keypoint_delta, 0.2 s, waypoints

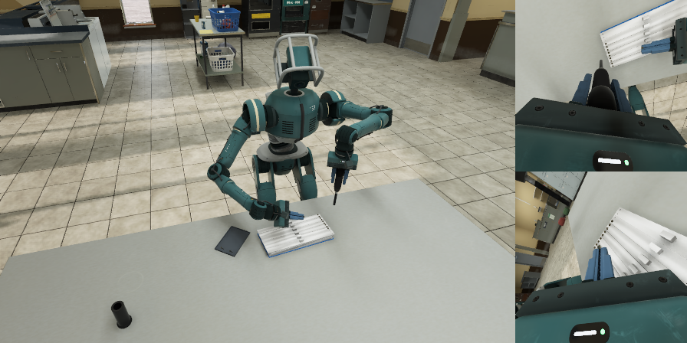R 185 913 972, 88 40 24, -6 61 -79, 2. L 329 734 997, 0 100 0, -97 0 24, 35. Base. Camera 999, 0 57 82, 100 0 0

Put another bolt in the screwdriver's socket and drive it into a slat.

R527511499507476502516460505 L495500499534500492466500509 B500500500
